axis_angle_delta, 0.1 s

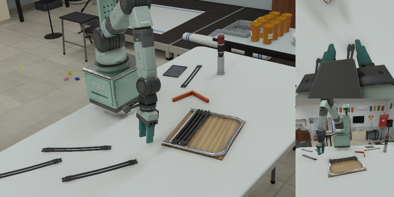R 376 -222 86, -1 -17 -99, 95 -32 4, 50. Camera 1361 -1194 1006, -62 63 -47, 74 67 -8

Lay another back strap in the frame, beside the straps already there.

position: -1.3 -4.8 0.3; rotation: 0.63 -0.13 -0.77 5.2
